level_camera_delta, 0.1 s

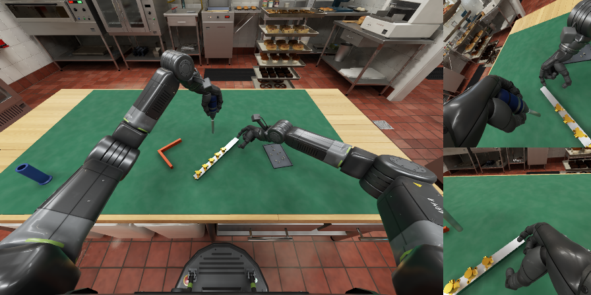R 84 527 491, -64 76 -6, 6 12 99, 41, tips 15 10 117, 15 88 124, 7 43 74, -10 40 66, -21 39 60. L -38 359 504, 0 100 0, -71 0 -71, 26, tips 15 -27 124, 23 -67 125, 6 -68 125, -10 -43 56, -21 -42 51. Base. Head 0 46. Camera 591, 0 76 65, 100 0 0

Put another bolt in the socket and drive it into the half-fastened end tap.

R538501500493523484487t501510489i501489484m500501500r500500500l500500500 L500499500500500500485t503469488i498515496m499517493r500500500l500500500 B500500500
